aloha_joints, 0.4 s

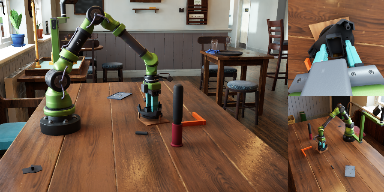R joints -24 29 -18 106 -3 53 150, 409 65 62, 2 -2 -100, -29 96 -2, 47. Camera 201 -1313 489, 12 96 -26, 99 -12 0
[-0.426, 0.509, -0.320, 1.857, -0.055, 0.922, 2.614, 0.50]

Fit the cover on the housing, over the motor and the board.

[-0.423, 0.511, -0.318, 1.860, -0.049, 0.915, 2.613, 0.66]
